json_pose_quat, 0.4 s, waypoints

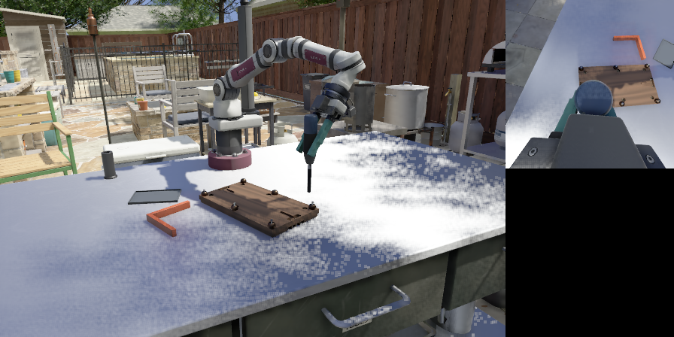R 550 12 187, 8 -57 -82, -99 -16 1, 34. Camera 1343 -471 444, -88 37 -31, 40 92 -3
{"arm": {"position": [0.550, 0.012, 0.187], "rotation": [0.200, 0.726, -0.618, 0.226], "gripper": 0.034}}

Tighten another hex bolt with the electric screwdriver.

{"arm": {"position": [0.560, 0.016, 0.179], "rotation": [0.189, 0.745, -0.596, 0.234], "gripper": 0.000}}
